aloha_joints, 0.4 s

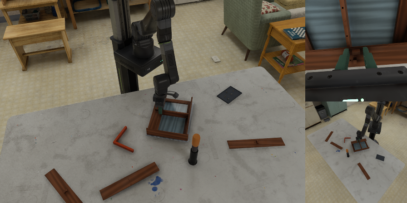R joints 24 56 96 -1 28 -55, 449 -249 78, 0 0 -100, 52 -86 0, 32. Torso joints 543. Base. Camera 1132 -987 1172, -50 49 -71, 72 69 -3
[0.425, 0.983, 1.672, -0.014, 0.483, -0.958, 0.29, 0.543, 0.000, 0.000, 0.000]

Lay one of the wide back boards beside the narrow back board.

[0.441, 0.936, 1.667, -0.012, 0.535, -0.933, 0.29, 0.543, 0.000, 0.000, 0.000]
